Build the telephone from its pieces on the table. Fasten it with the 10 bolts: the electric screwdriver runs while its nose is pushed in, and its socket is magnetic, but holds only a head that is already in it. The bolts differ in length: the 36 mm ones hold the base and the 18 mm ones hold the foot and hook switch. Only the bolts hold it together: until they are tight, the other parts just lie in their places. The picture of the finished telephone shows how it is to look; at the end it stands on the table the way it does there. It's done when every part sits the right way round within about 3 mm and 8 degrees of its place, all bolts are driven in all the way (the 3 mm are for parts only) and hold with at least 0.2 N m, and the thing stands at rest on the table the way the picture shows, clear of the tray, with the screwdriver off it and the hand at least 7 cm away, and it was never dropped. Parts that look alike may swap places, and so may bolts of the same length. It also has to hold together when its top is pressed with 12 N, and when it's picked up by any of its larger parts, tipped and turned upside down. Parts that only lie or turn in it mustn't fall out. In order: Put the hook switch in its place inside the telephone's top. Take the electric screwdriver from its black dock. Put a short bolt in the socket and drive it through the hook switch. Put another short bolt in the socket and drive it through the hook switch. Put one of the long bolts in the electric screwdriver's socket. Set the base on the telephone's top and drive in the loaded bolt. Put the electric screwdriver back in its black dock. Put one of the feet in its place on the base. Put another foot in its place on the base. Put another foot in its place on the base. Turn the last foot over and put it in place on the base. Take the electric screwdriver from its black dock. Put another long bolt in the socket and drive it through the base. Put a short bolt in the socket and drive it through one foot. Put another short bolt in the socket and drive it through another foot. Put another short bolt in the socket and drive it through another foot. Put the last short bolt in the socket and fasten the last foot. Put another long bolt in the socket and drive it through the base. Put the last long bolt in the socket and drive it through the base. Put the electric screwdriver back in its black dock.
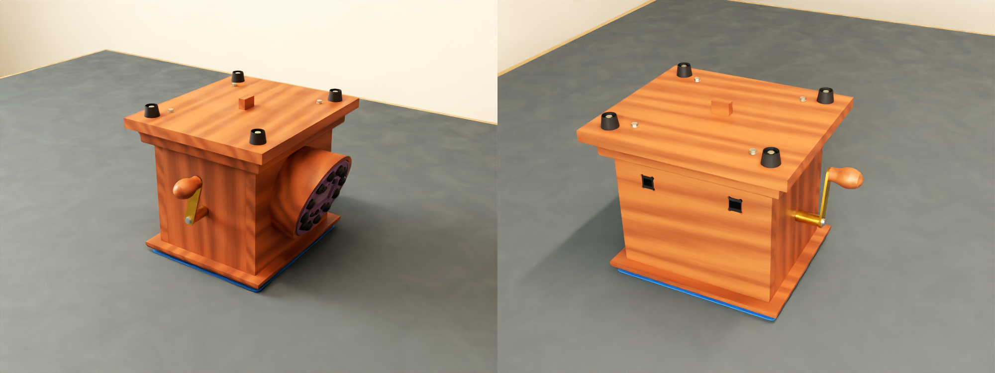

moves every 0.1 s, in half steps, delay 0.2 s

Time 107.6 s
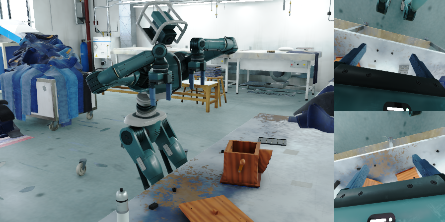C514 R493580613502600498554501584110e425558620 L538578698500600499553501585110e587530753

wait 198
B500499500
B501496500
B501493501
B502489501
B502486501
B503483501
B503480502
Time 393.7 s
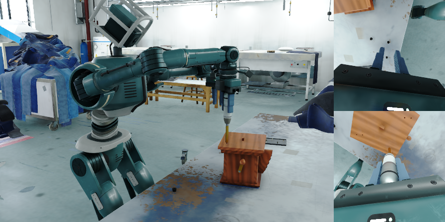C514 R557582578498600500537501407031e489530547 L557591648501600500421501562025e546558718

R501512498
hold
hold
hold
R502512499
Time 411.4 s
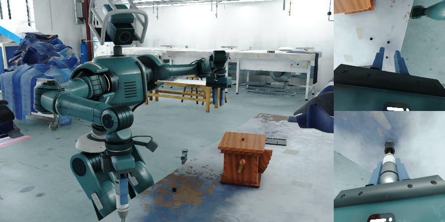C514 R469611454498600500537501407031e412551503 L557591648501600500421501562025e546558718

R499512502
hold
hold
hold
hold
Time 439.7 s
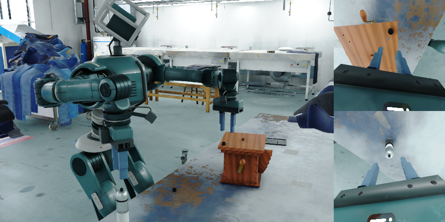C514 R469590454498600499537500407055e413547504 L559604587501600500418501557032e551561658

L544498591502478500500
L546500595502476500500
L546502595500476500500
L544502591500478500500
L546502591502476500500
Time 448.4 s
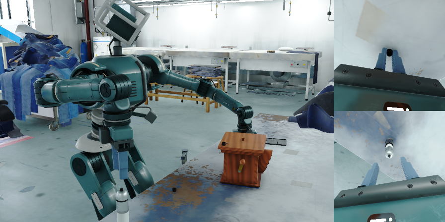C514 R469590454498600499537500407055e413547504 L588656646501600501401501514015e547581704

L500470500
L500452500
L500432500
L500418498
L500414496
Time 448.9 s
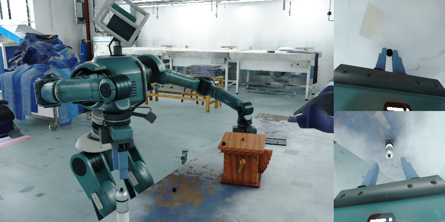C514 R469590454498600499537500407055e413547504 L588650646501600501401501514015e547579706

L500406494
L503400492
L505396488
L503400484
L502408474e514460475
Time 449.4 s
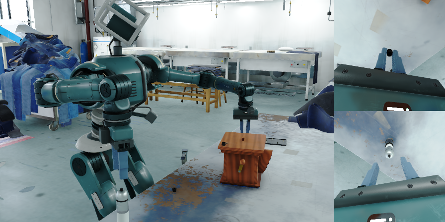C514 R469590454498600499537500407055e413547504 L588626645502600500401502514015e549570708

L505428460
L510448443
L516472421
L518486407
L517496403
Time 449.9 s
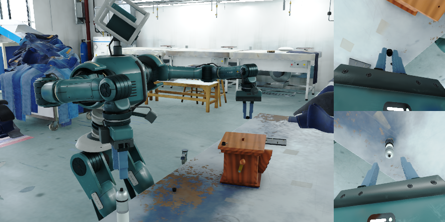C514 R469590454498600499537500407055e413546504 L590605636501600501401501514015e553562699

L516500407
L516506413
L513510423
L510512439
L509512459
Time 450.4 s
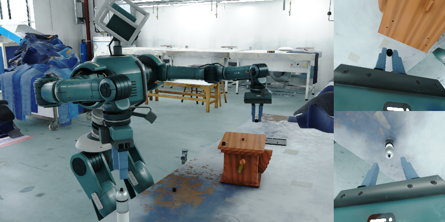C514 R469590454498600499537500407055e413546504 L594603612501600501401501514015e554559673

L506512478
L503510492
L502506498
hold
hold
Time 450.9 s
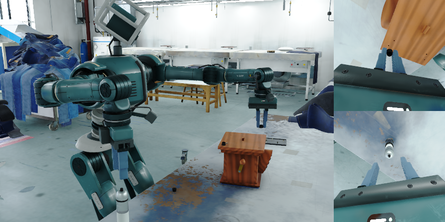C514 R469590454498600499537500407055e413546504 L596606602501600501401501514015e552559662

hold
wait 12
L500502500
L500510500
L500518500
L502528502
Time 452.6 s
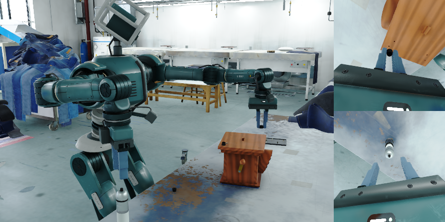C514 R469590454498600499537500407055e413546504 L596606602501600501401501514015e552559661

L502532502
L502530502
L502524500
L500516500
L500510500
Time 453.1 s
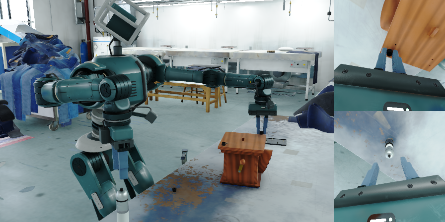C514 R469590454498600499537500407055e413546504 L596613602501600501401501514015e552562662

hold
hold
hold
hold
hold
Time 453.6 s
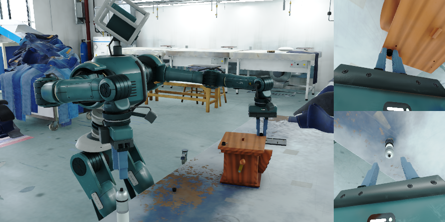C514 R469590454498600499537500407055e413546504 L596615602501600501401501514015e552563662

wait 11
L500504500500500500515
hold
hold
hold
hold
hold
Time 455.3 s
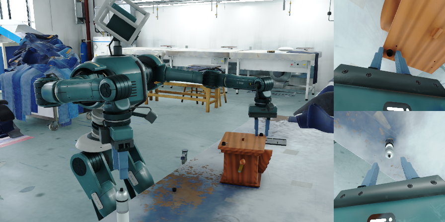C514 R469590454498600499537500407055e413546504 L596615602501600500401501514030e552563662

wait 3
L500500500
L500496500
L500488500
L500480502
L499474510
L496476524500498500505
L495486544500496500500
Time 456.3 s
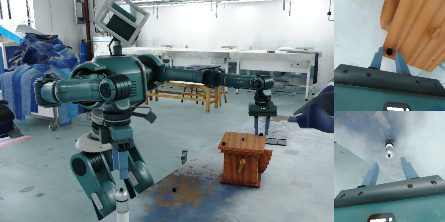C514 R469590454498600499537500407055e413546504 L596613602501600501401501514030e552562662

L492500562500494502500
L486516579500492502497
L484526589500492500500
L484532591500492500500
L484532593500492502500
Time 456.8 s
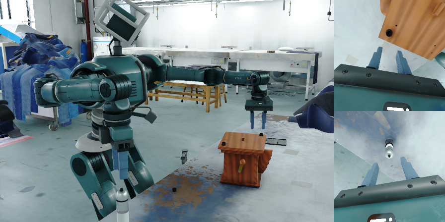C514 R469590454498600500537500407055e413546504 L594611615501600500401501510034e554563677

L481536597500492502500
L481536601500492500500
L481536603500492500500
L481534601500492502500
L481536601500490502500
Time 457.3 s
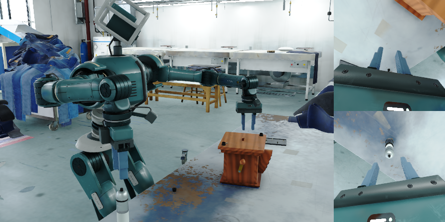C514 R469590454498600500537500407055e413546504 L590620640501600500400501503032e551567703

L483534599500490500500
L485536601502492500500
L485538599500492500500
L483538595500492502500
L484538585500492502500
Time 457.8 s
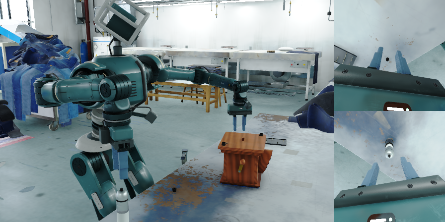C514 R469590454498600499537500407055e413546504 L585629666501600500400502495032e540568725

L487542567500494500500
L491546549500496500500
L494542532
L497538520502498500500
L499528508
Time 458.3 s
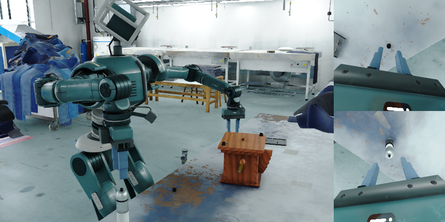C514 R469590454498600499537500407055e413546504 L581640686501600500401501489032e530566737

L500520502
hold
hold
hold
hold
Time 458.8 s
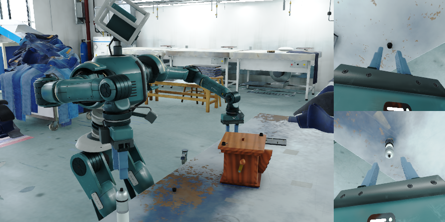C514 R469590454498600499537500407055e413546504 L581646689501600501401501488032e530567737

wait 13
L500502500
L500512498
L500526498
L500534498
L498536500
L498530500
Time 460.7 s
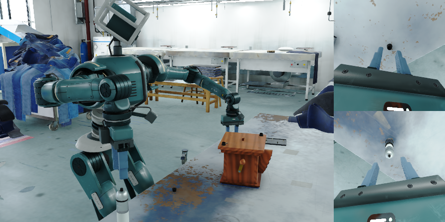C514 R469590454498600499537500407055e413546504 L581649688501600501401501488032e531568736

L500522500
L502512500
hold
hold
hold
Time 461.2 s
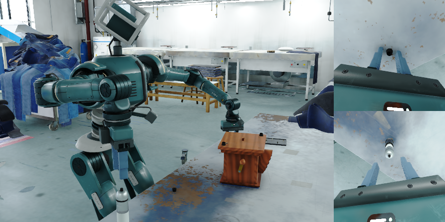C514 R469590454498600499537500407055e413546504 L581656688501600501401501488032e532570734

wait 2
L500498500498500500497
hold
L500500500500500500497
hold
L500500500500500500497
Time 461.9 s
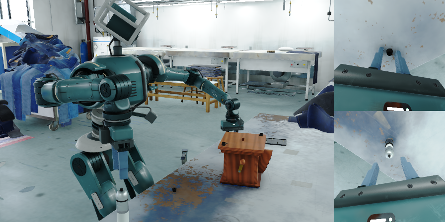C514 R469590454498600499537500407055e413546504 L581655688501600500401501488026e531570735

L500500500
L500500500500500500497
hold
L500500500500500500497
hold
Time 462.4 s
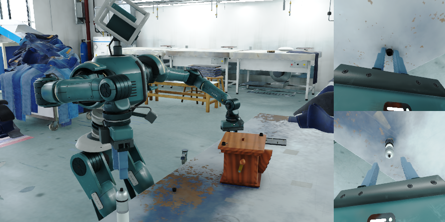C514 R469590454498600499537500407055e413546504 L581656688501600500401501488020e531570735

L500500500500500500497
hold
L500500500500500500497
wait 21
L500496500
L500490500
L498478496
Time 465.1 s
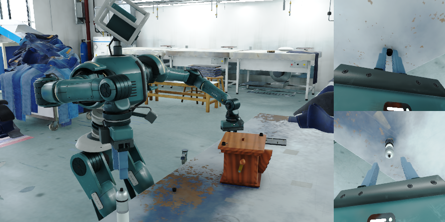C514 R469590454498600499537500407055e413546504 L581656688501600500401501488015e531570735

L499468490
L497454480
L492444469
L491434457
L490430445
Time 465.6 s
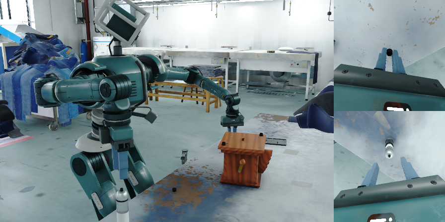C514 R469590454498600499537500407055e413546504 L580647685501600500401501488015e531569736

L489426433e524490478
L483426427
L483424425
L483424423
L485426425
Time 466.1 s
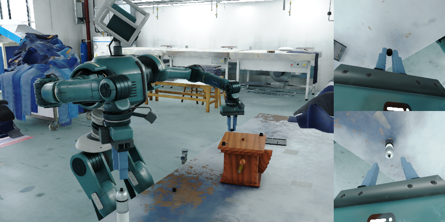C514 R469590454498600499537500407055e413547504 L577629669501600500401501488015e535566732

L485428431
L483432429500506502500
L481438425500514500500
L480452416500526500500
L478466410500538500500
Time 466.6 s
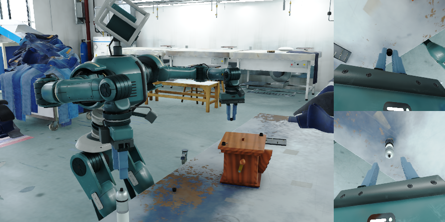C514 R469590454498600499537500407055e413547504 L573609650501600500400501491015e544564720

L479480404500552500500
L481492400500562500500
L481500402500562500500
L482506415500556500500
L484508435500544500500
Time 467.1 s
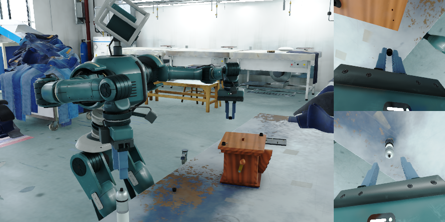C514 R469590454498600499537500407055e413547504 L568603626501600500406501533015e552563700

L487512451498534500500
L494512472498520500500
L497512486500510500500
L500508496500504500500
hold
